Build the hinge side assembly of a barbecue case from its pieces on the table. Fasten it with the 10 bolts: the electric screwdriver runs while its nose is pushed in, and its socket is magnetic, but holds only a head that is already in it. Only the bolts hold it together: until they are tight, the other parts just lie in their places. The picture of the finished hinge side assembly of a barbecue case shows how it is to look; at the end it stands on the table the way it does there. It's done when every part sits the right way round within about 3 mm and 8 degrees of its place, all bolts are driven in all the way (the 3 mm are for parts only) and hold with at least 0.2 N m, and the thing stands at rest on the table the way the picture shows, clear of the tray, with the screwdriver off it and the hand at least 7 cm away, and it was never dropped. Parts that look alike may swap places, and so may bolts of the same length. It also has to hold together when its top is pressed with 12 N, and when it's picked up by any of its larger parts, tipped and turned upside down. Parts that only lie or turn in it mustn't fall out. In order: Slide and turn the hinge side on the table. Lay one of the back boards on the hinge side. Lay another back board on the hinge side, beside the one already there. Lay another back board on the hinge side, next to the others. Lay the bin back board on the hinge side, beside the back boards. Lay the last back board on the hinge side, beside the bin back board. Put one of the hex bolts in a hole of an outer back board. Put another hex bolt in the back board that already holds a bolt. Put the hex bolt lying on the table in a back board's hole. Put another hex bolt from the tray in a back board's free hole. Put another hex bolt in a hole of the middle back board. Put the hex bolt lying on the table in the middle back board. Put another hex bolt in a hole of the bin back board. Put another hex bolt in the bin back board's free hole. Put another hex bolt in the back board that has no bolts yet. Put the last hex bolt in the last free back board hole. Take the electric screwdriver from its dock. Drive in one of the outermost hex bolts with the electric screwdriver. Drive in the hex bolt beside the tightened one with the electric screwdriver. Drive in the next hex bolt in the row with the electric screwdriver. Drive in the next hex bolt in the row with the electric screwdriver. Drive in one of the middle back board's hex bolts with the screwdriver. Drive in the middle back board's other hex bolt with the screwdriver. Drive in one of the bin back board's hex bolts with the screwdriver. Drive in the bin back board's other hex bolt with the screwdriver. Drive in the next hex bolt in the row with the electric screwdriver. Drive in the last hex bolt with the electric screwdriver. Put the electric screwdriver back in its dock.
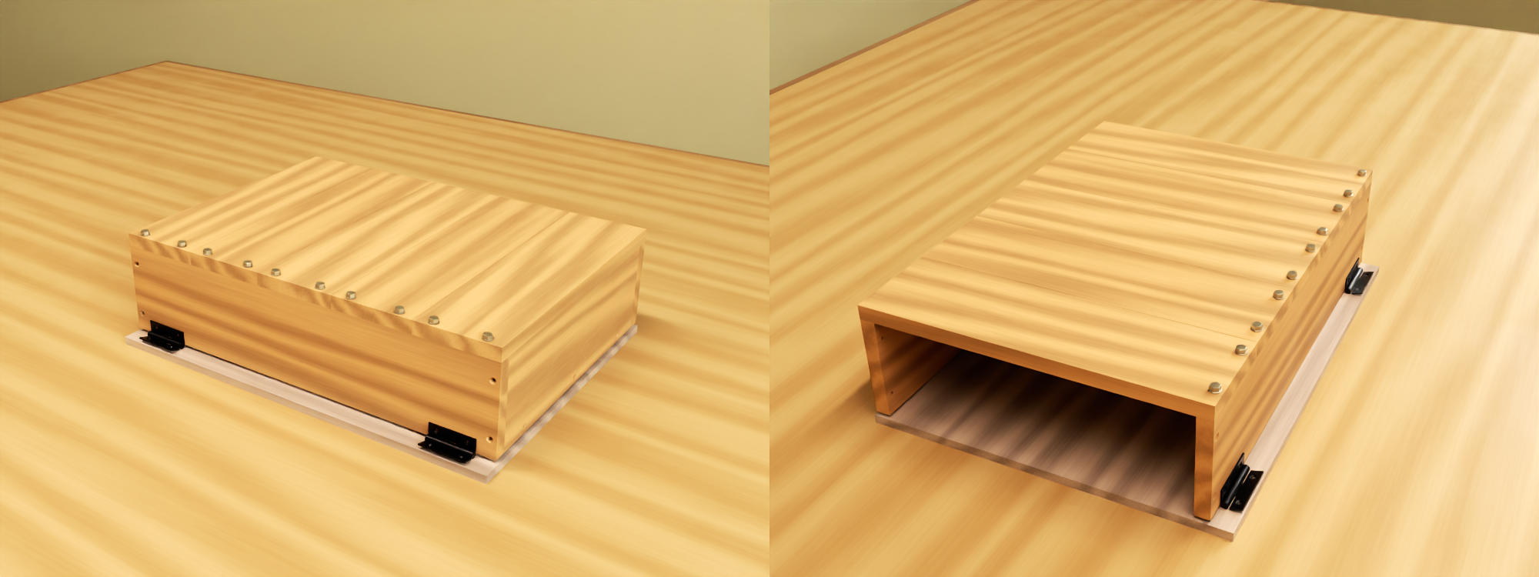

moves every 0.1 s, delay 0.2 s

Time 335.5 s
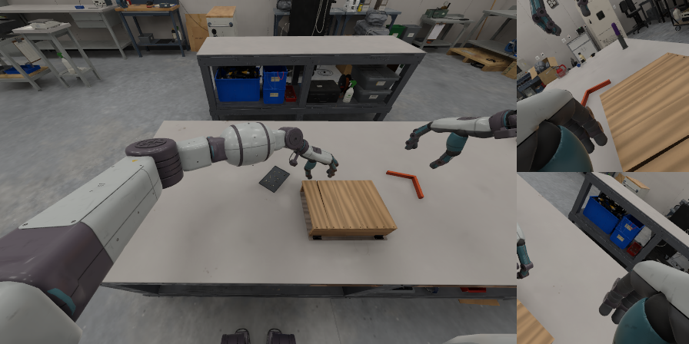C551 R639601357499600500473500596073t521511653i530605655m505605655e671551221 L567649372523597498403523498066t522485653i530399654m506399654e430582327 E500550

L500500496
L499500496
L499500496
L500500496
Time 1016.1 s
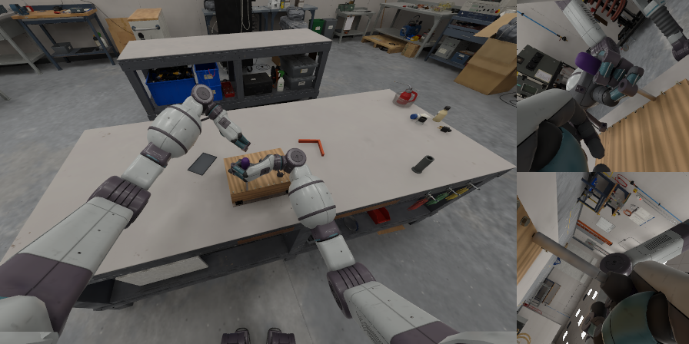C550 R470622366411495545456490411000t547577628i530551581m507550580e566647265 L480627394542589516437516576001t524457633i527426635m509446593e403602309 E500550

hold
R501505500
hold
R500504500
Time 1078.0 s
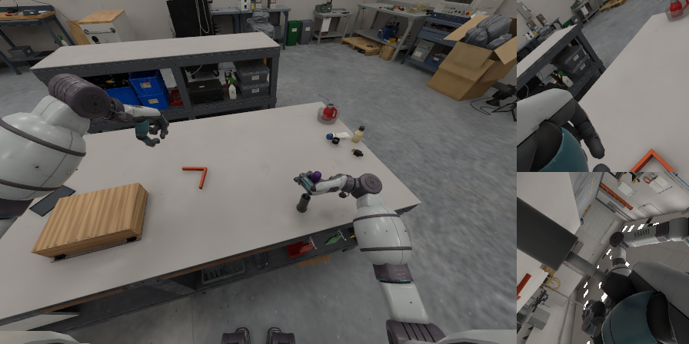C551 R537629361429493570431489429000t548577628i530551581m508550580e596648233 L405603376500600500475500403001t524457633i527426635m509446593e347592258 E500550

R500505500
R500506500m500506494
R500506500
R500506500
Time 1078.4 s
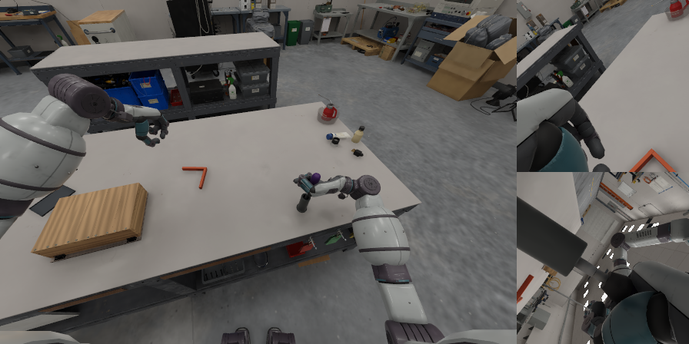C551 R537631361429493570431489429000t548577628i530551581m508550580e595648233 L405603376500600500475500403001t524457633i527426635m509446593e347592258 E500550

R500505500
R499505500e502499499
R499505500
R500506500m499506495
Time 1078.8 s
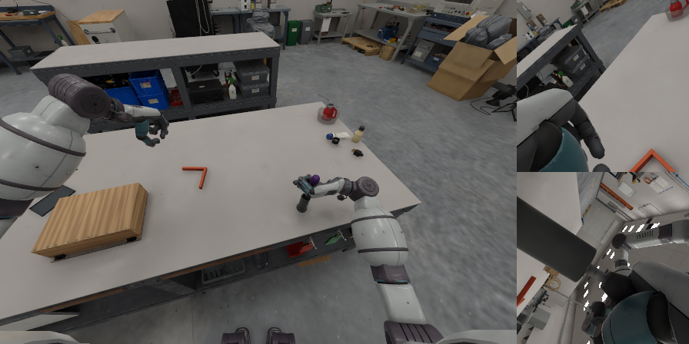C551 R537634361429493570431489429000t548577628i530551581m508550580e595648232 L405603376500600500475500403001t524457633i527426635m509446593e347592258 E500550

R501506500
R500506500
R500505500
R500506500
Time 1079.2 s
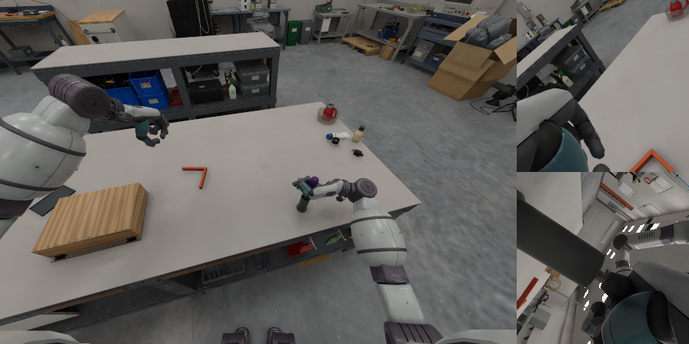C551 R537637361429493570431489429000t548577628i530551581m507550581e595648232 L405603376500600500475500403001t524457633i527426635m509446593e347592258 E500550

R500506500
R500506500i502507491m501506494
R500505500
R500500500
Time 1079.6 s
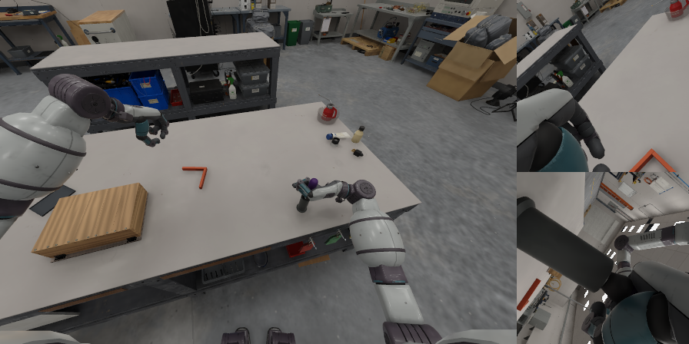C551 R537639361429493570431489429000t548577628i530551581m507550581e594648232 L405603376500600500475500403001t524457633i527426635m509446593e347592258 E500550

hold
hold
hold
hold
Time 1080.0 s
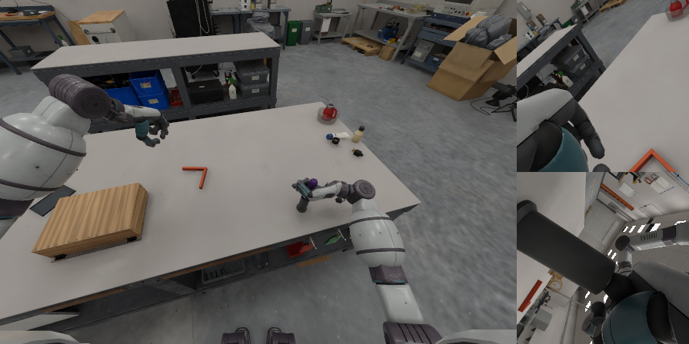C551 R537639361429494570431489429000t548577628i530550581m508550580e594648232 L405603376500600500475500403001t524457633i527426635m509446593e347592258 E500550

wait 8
Rm499506494
hold
hold
hold
Ri501507492
hold
Rm500505494
hold
hold
Rm501506494
hold
hold
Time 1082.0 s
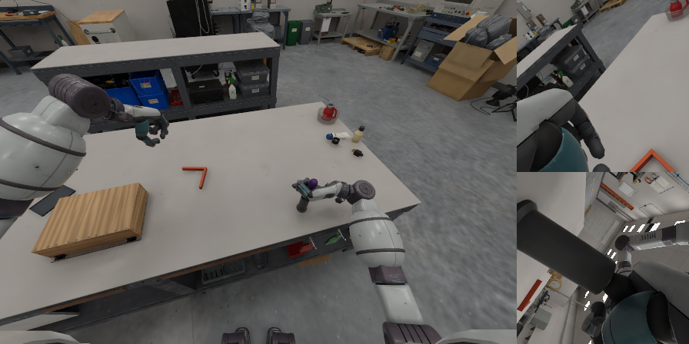C551 R537639361429494570431489429000t548577628i530551581m507550580e594648232 L405603376500600500475500403001t524457633i527426635m509446593e347592258 E500550

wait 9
Rm500506494
hold
hold
hold
hold
hold
hold
Rm499506495
hold
hold
hold
R500501500
R500502500m500505494
hold
Rm501505494
hold
R501501500
R500500499
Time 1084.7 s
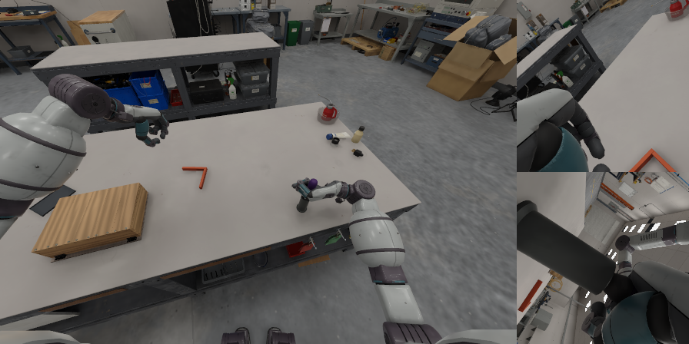C550 R537640361429494570430489429000t548577628i530551581m508550580e594648232 L405603376500600500475500403001t524457633i527426635m509446593e347592258 E500550

hold
R499499500
R500498501
R500499501
R501498501
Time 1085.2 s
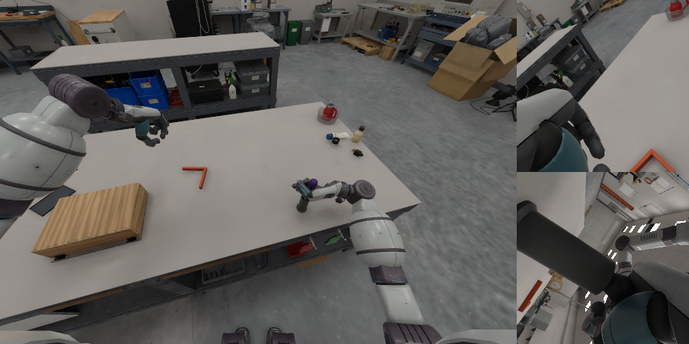C551 R537639361429494570431489429000t548577628i530551581m508550580e594648232 L405603376500600500475500403001t524457633i527426635m509446593e347592258 E500550

R501498500
R501499500
R500502500
R500503500
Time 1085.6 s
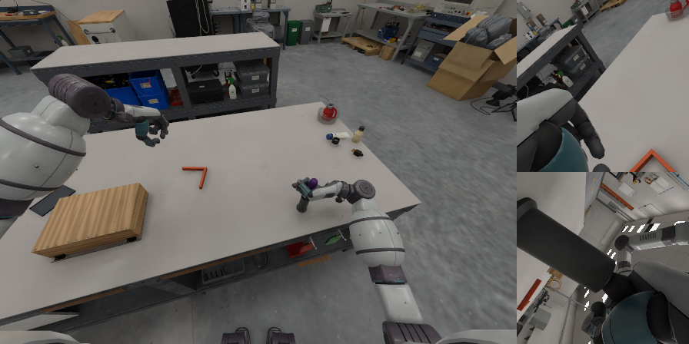C551 R537639361429493570431489429000t548577628i530551581m508550580e594648232 L405603376500600500475500403001t524457633i527426635m509446593e347592258 E500550

R500503500
hold
hold
R500501499
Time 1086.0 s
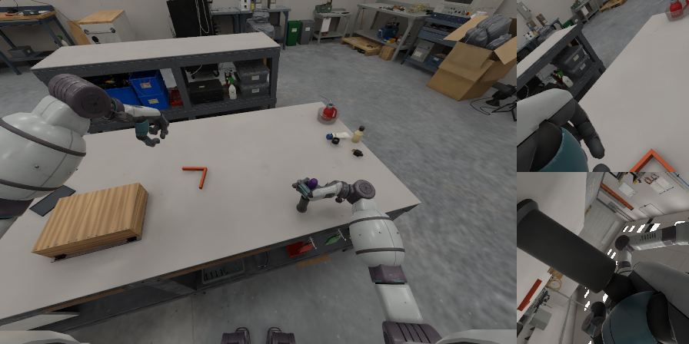C550 R537640361429494570431489429000t548577628i530551581m508550580e594648233 L405603376500600500475500403001t524457633i527426635m509446593e347592258 E500550

R501500497500500501500
R501500499
R500501501
R500502502
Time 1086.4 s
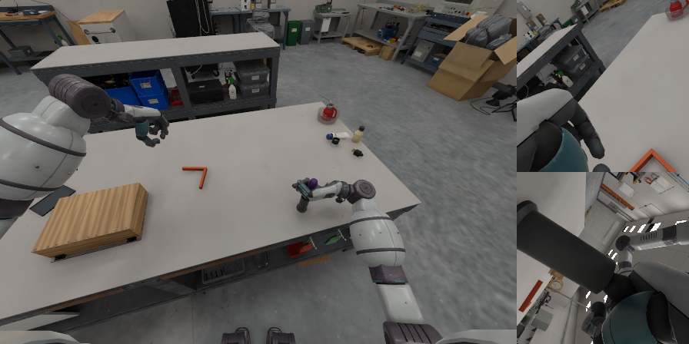C551 R537640360429494570431489429000t548577628i530551581m508550580e594648232 L405603376500600500475500403001t524457633i527426635m509446593e347592258 E500550

hold
R500503501
hold
R499501499
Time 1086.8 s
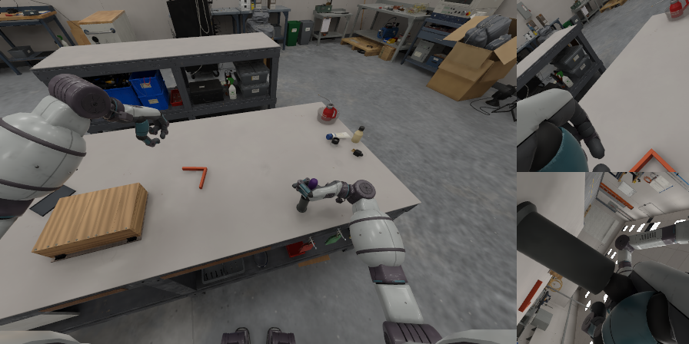C550 R537640361429495570430488429000t548577628i530551581m508550580e594648232 L405603376500600500475500403001t524457633i527426635m509446593e347592258 E500550

R500500499m500505495
R500500500
R500501501
R500502500
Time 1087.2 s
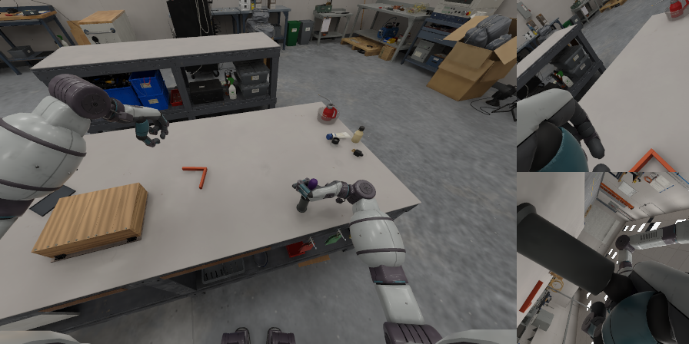C551 R537640361429495570431488429000t548577628i530551581m508550580e594648232 L405603376500600500475500403001t524457633i527426635m509446593e347592258 E500550

hold
hold
R498501500i502507491
hold
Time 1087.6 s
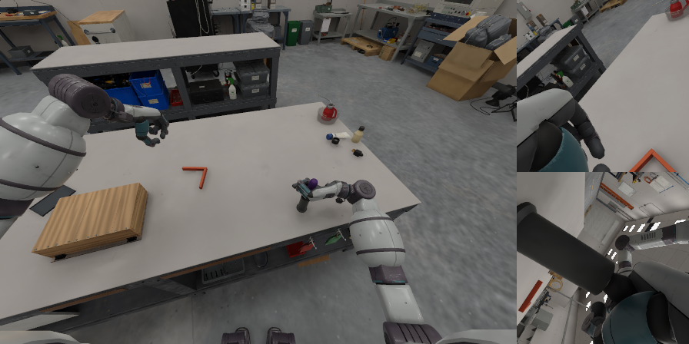C550 R537640361429495570431488429000t548577628i530551581m508550580e594648232 L405603376500600500475500403001t524457633i527426635m509446593e347592258 E500550

hold
R500501500
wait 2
R500501500499499499500
R500501500498499496500m500505494
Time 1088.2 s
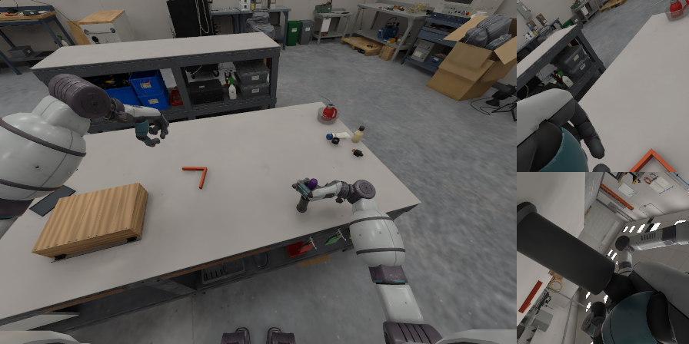C550 R537640361429495570431489429000t548577628i530550581m508550580e594648232 L405603376500600500475500403001t524457633i527426635m509446593e347592258 E500550

R500500500497499496500
R499500500498499497500i501507492
R499501500499499499500
R500502499501500501500
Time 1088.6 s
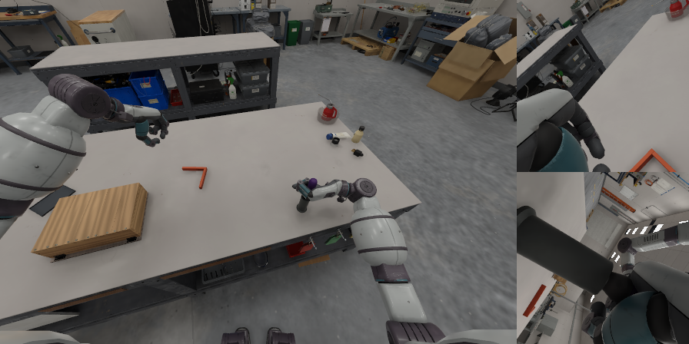C551 R537640361428500569431490428000t548577628i530550581m508550580e597647233 L405603376500600500475500403001t524457633i527426635m509446593e347592258 E500550

R501503499502500502500
R500504500503500502500
R500505500
R500504500499499500500
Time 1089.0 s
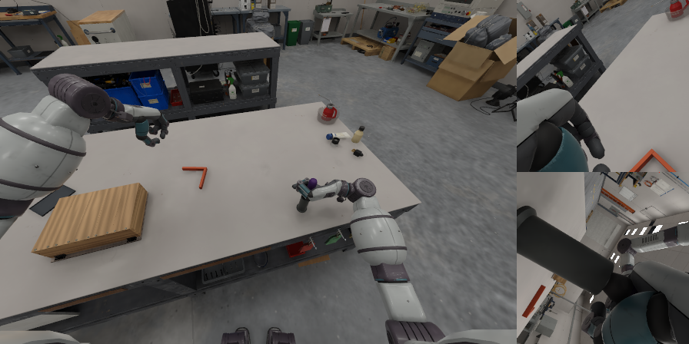C550 R537640361428498569432490428000t548577628i530550581m507550580e596648233 L405603376500600500475500403001t524457633i527426635m509446593e347592258 E500550

R500503501497499498500
R500501500496500497500
R500500500496500496500
R501499499497500496500
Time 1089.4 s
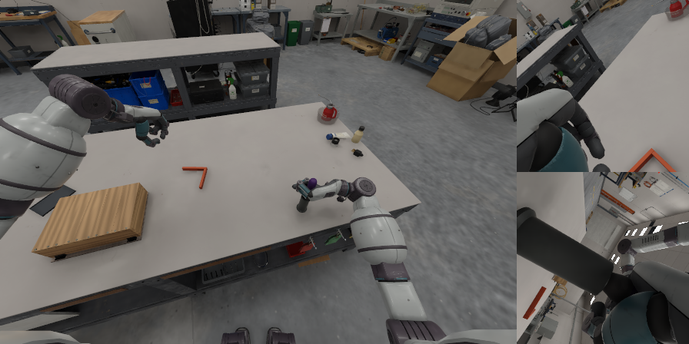C551 R537641361427502569432490428000t548577628i530550581m507550580e597647233 L405603376500600500475500403001t524457633i527426635m509446593e347592258 E500550

R501500499499500498500m500506495
R501503498501500501500
R501504499502500502500
R501505500503500503500
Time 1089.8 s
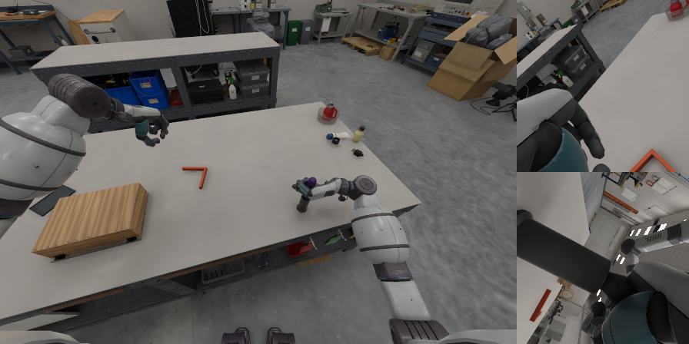C551 R536641361428504569431490428000t548577628i530551581m508550580e597647234 L405603376500600500475500403001t524457633i527426635m509446593e347592258 E500550

R501506500503500503500
R501505500501500501500
R500503500498501499500
R500502500497501498500
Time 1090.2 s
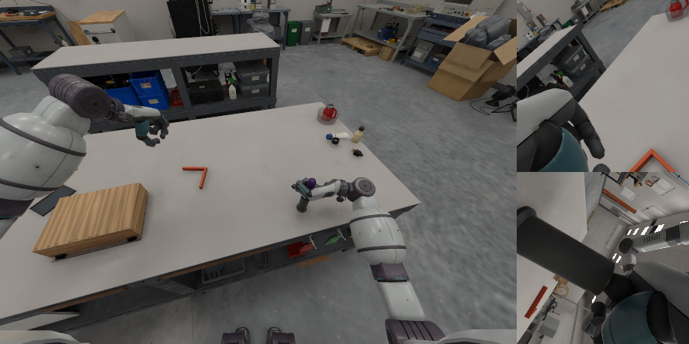C550 R536641362428500569431490428000t548577628i530551581m507550581e597647234 L405603376500600500475500403001t524457633i527426635m509446593e347592259 E500550

R501500499497500497500
R501499499497499497500
R501500500499499498500
R501502499502499500500
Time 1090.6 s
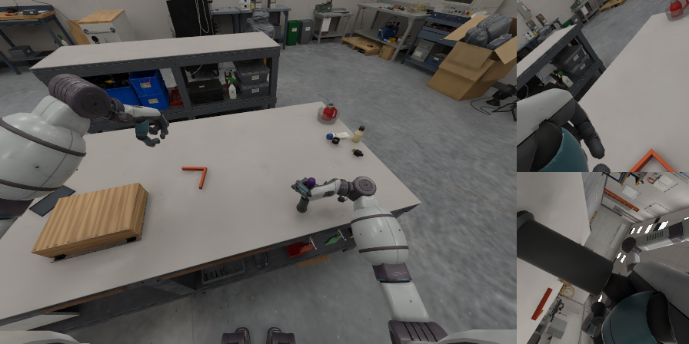C551 R536641361428506569430490429000t548577628i530551582m507550580e598646233 L405603376500600500475500403001t524457633i527426635m509446593e347592258 E500550

R501503499504499502500
R501505499504500504500m500505494
R501506500
R500505500499501501500
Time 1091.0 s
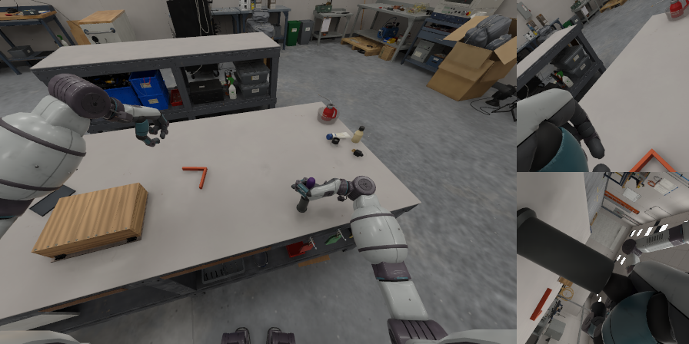C550 R536641362428502569431492428000t548577628i530551581m507550581e597647234 L405603376500600500475500403001t524457633i527426635m509446593e347592259 E500550

R500503501497501499500
R501502500496500498500
R501500499497500498500m501505495
R500500499499499499500
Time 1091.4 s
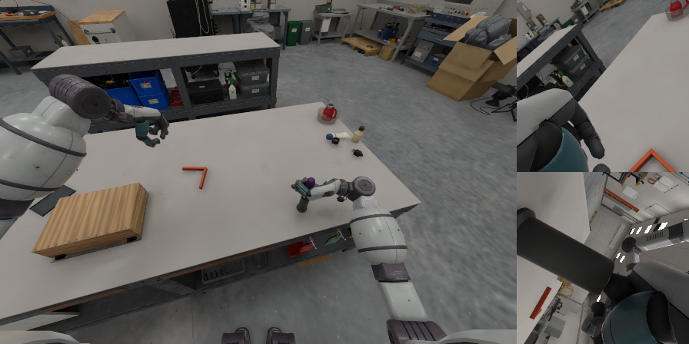C551 R536642362429506570430490429000t548577628i530551581m507550580e598647234 L405603376500600500475500403001t524457633i527426635m509446593e347592258 E500550

R500500499501499500500i501507491
R501502500502499501500
R501504500504500503500
R501505500504500503500
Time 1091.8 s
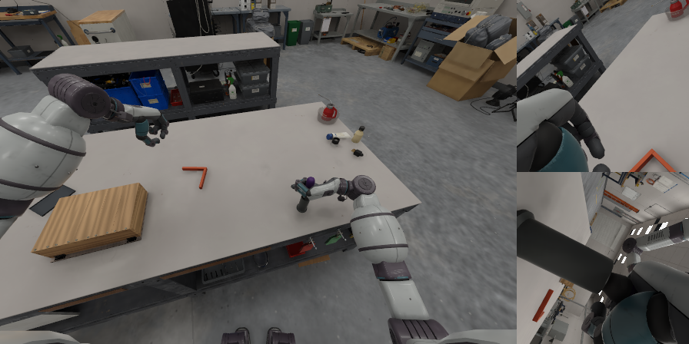C551 R536642362428506569431491429000t548577628i530551581m508550580e597647234 L405603376500600500475500403001t524457633i527426635m509446593e347592258 E500550

R501505500501500501500
R500504501498501499500
R500502500497501498500i502507491
R501501499497500499500
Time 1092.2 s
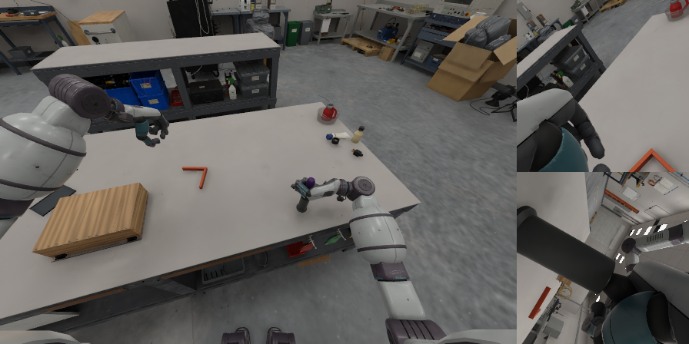C550 R536642362428504570430491429000t548577628i530551581m508550580e597647234 L405603376500600500475500403001t524457633i527426635m509446593e347592259 E500550

R500500499
R500500499500499500500
R500502500502499501500
R501503500504499502500
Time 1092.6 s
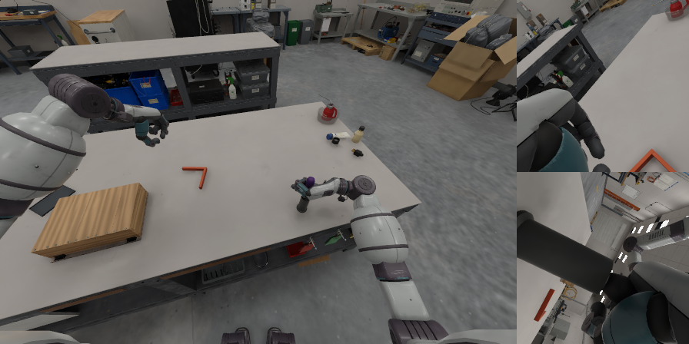C551 R536642362429507570430490429000t548577628i530550581m508550580e598647234 L405603376500600500475500403001t524457633i527426635m509446593e347592258 E500550

R501505500504500503500m500505494
R501505500502500502500
R500504500499500499500i501507491
R500502501497500498500
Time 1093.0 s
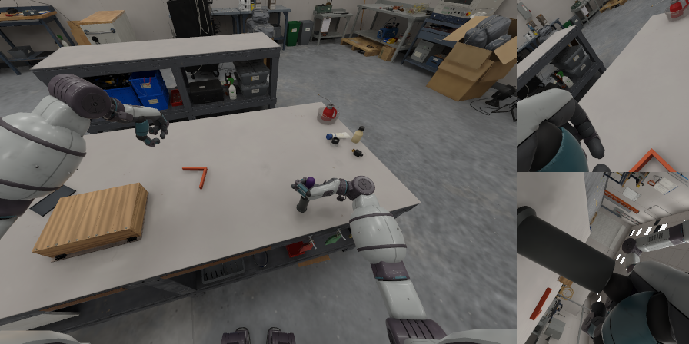C550 R536641362428503570430491429000t548577628i530550581m508550580e597647235 L405603376500600500475500403001t524457633i527426635m509446593e347592259 E500550

R501501500497500499500
Rm500505495
R500500499
R500501500501500501500
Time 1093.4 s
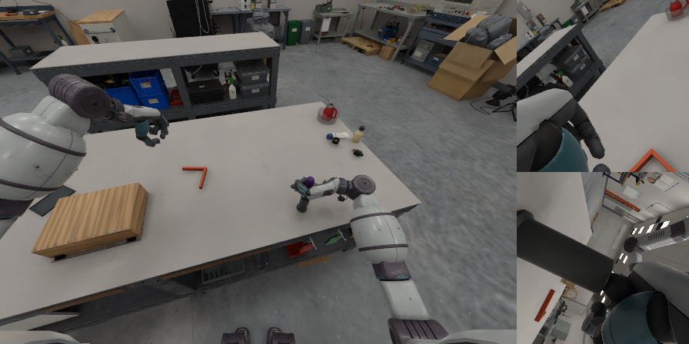C551 R535642362429508569430490429000t548577628i530550581m508550580e598647234 L405603376500600500475500403001t524457633i527426635m509446593e347592258 E500550

R500503500503500502500
R500504500503500502500
hold
R500504500499500499500
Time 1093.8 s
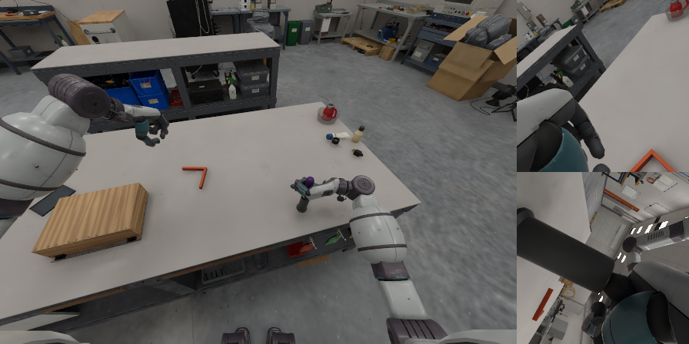C550 R535642362428505570430490429000t548577628i530550581m508550580e597647234 L405603376500600500475500403001t524457633i527426635m509446593e347592258 E500550

R501502500498500498500
hold
R500501500500499501500
hold
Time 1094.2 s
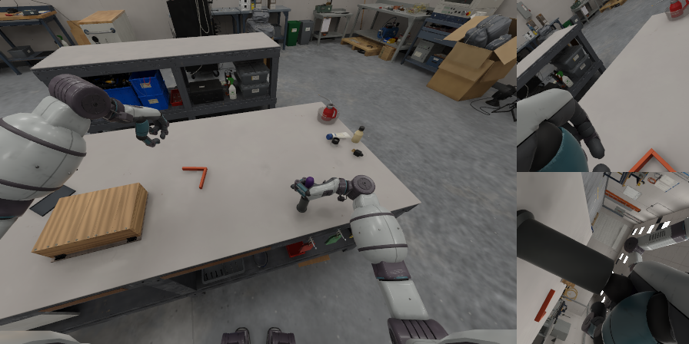C551 R535642362429508570430491429000t548577628i530550581m508550580e598647234 L405603376500600500475500403001t524457633i527426635m509446593e347592258 E500550

R500499500499500499500
hold
hold
R501500499
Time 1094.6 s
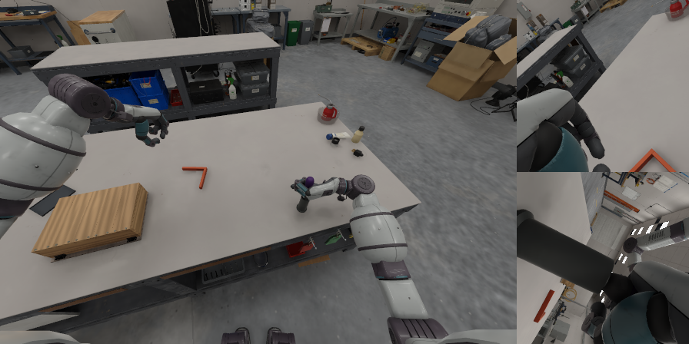C551 R535642362428508569430490429000t548577628i530550581m508550580e598647234 L405603376500600500475500403001t524457633i527426635m509446593e347592258 E500550

hold
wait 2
Ri501507492
hold
hold
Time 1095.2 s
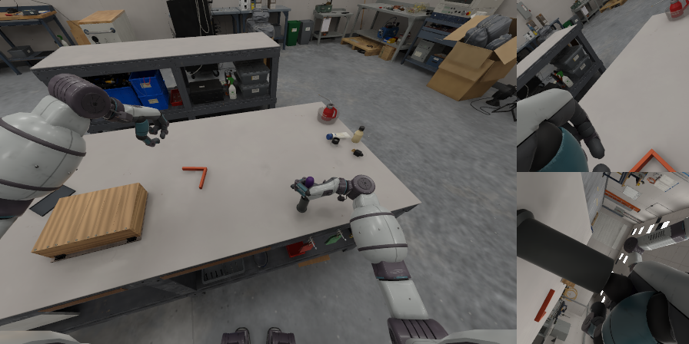C551 R535642362428508569430490429000t548577628i530550581m508550580e598647234 L405603376500600500475500403001t524457633i527426635m509446593e347592258 E500550

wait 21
Ri501507491
hold
hold
hold
hold
hold
hold
hold
hold
hold
hold
hold
hold
hold
hold
hold
hold
hold
hold
Ri502507491
hold
hold
hold
hold
hold
hold
Ri501507491
hold
hold
hold
hold
hold
hold
hold
hold
hold
hold
hold
hold
hold
Ri501507491
hold
hold
hold
hold
hold
hold
hold
hold
hold
hold
R500499499
R500498500
R500497499500500500500
R501496499501500501500
R501496497501501502500
R501496497502501503500m500505495
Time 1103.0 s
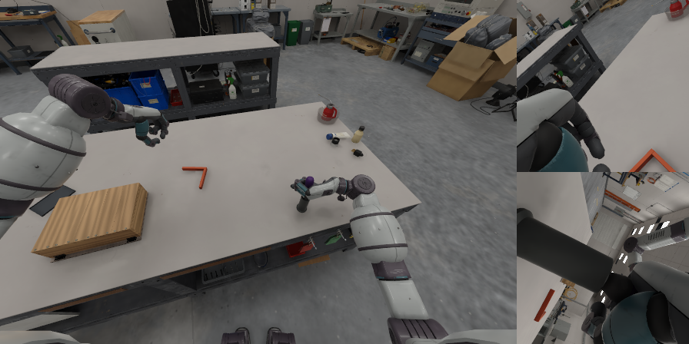C551 R535641362428507570430490429000t548577628i530550581m508550580e597647234 L405603376500600500475500403001t524457633i527426635m509446593e347592258 E500550

R501496497503500504500
R501496497503500505500
R500497498503500504500
R500497498502501504500
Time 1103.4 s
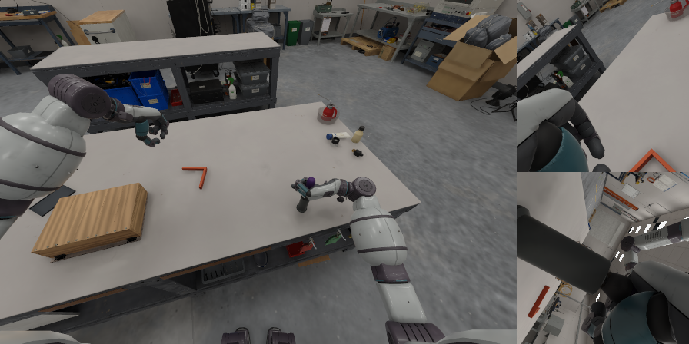C551 R536640361429500570430490429000t548577628i530550581m508550580e595648232 L405603376500600500475500403001t524457633i527426635m509446593e347592258 E500550

R501497499502501503500
hold
hold
hold
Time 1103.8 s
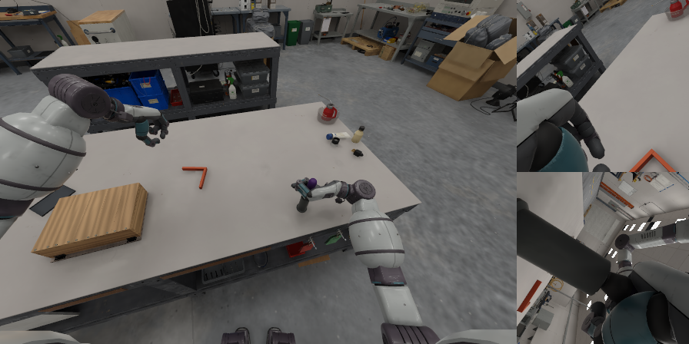C551 R536638360430494571430488429000t548577628i530550581m508550580e592649231 L405603376500600500475500403001t524457633i527426635m509446593e347592258 E500550

Ri501507492
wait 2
R499500500
hold
R499502500
R499504500
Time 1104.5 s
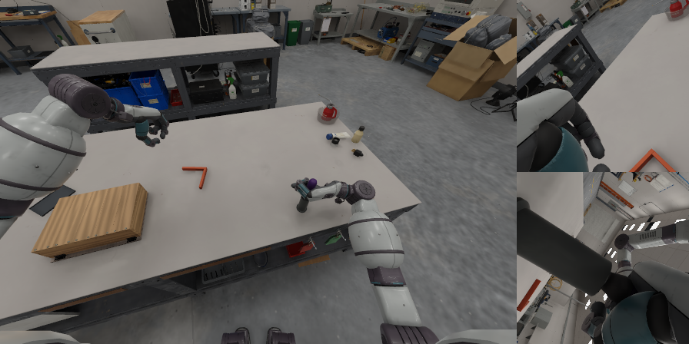C551 R536638360430494571430488429000t548577628i530550581m508550580e592649231 L405603376500600500475500403001t524457633i527426635m509446593e347592258 E500550

R499506499
R500506500
R500506500
R500506500
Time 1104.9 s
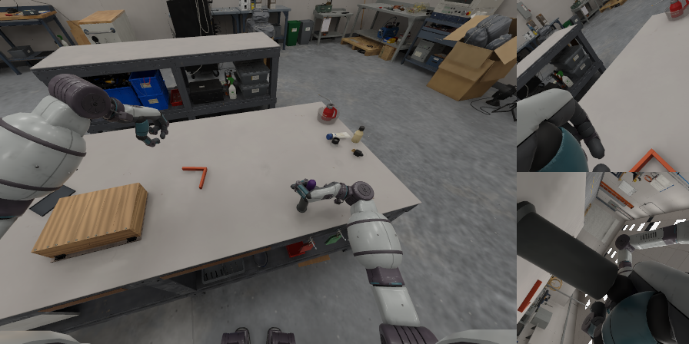C551 R536641360430494571430488429000t548577628i530550581m508550580e592649231 L405603376500600500475500403001t524457633i527426635m509446593e347592258 E500550

R499506499
R499498500
hold
hold
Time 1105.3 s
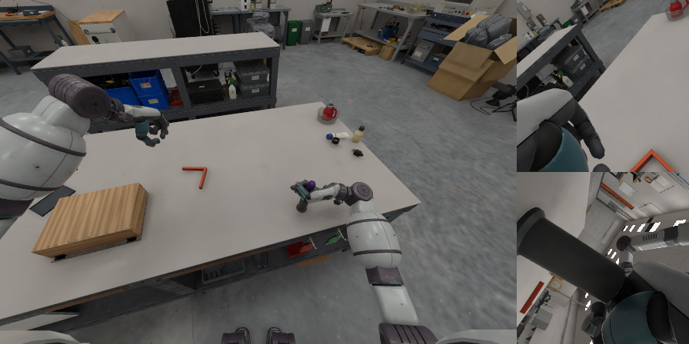C551 R536642360429495570431488429000t548577628i530550581m507550580e592649232 L405603376500600500475500403001t524457633i527426635m509446593e347592258 E500550

hold
hold
hold
hold
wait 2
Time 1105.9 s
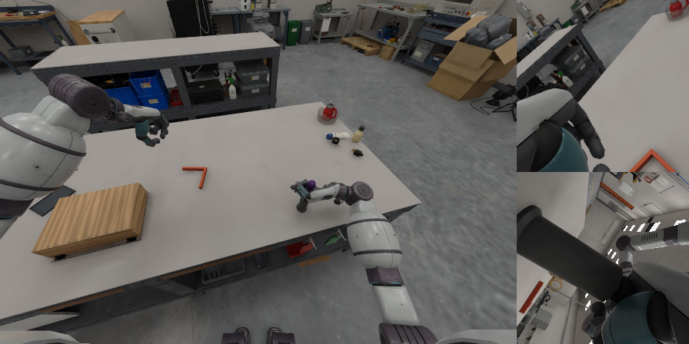C551 R536641360429494570430488429000t548577628i530550581m508550580e592649231 L405603376500600500475500403001t524457633i527426635m509446593e347592258 E500550

hold
hold
hold
hold
hold
hold
hold
hold
Rm501504494
hold
hold
hold
hold
hold
Rm500505495
hold
hold
hold
hold
hold
hold
hold
hold
Rm500505495
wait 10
R500500499500500500500t499502499i500500502m500499500
Rt498492509i500494521m500498506
Rt492465525i501509556m499508541
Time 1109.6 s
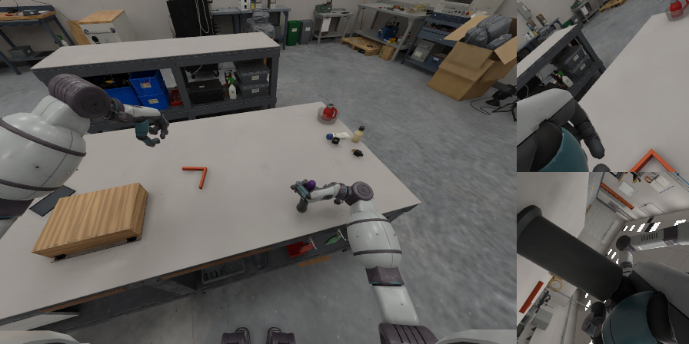C551 R536641360429494570431489429000t548577628i530550582m508550581e592649231 L405603376500600500475500403001t524457633i527426635m509446593e347592258 E500550

Rt484432526i503550572m499540565
Rt476427514i502576556m499579563
Rt483452503i501568520
Rt488472496i498538498m498544508
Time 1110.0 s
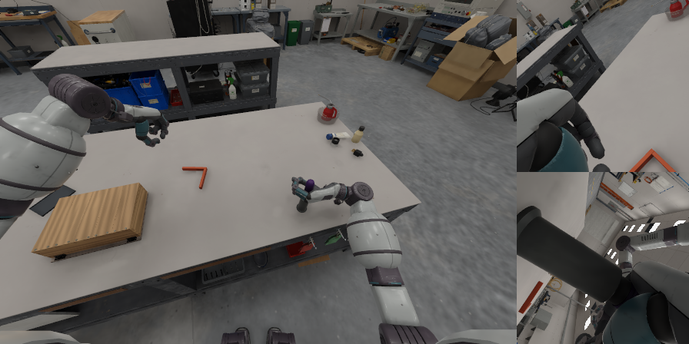C550 R536641360429494570430489429050t534516657i532591656m507583647e592649231 L405603376500600500475500403001t524457633i527426635m509446593e347592258 E500550

Rt494487496i498515496m499516499
Rt496491497
hold
Rt500501501i500501500m500498500
